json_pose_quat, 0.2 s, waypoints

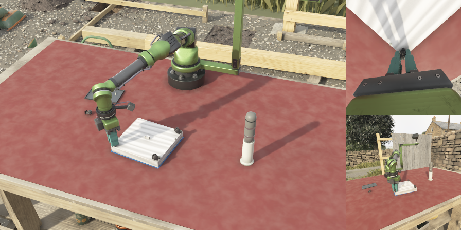R 546 -83 49, -7 5 -100, 67 75 -1, 16. Camera 1655 613 1116, -74 -31 -60, -37 93 -2
{"arm": {"position": [0.546, -0.083, 0.049], "rotation": [0.042, -0.356, -0.933, -0.009], "gripper": 0.016}}

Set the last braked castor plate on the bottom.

{"arm": {"position": [0.546, -0.083, 0.050], "rotation": [0.043, -0.363, -0.931, -0.004], "gripper": 0.024}}
